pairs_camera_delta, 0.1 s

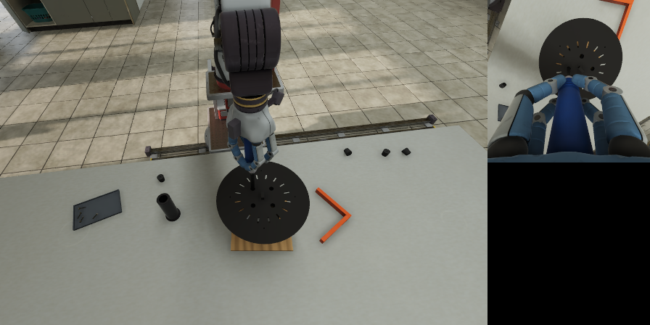R 17 -7 501, 4 64 76, 73 50 -46, 8, tips 19 -11 145, 18 12 145, -18 6 145, -18 -5 146. Base. Camera 672, -3 -62 -78

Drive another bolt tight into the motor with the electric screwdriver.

position x=+0 y=+2 z=+3 rotation rx=+0.1 ry=-0.1 rz=+0.1 grip=-8 thumb thumb_x=-2 thumb_y=+18 thumb_z=-10 index index_x=+6 index_y=-27 index_z=-16 middle middle_x=+6 middle_y=-18 middle_z=-9 ring ring_x=+6 ring_y=+21 ring_z=-12
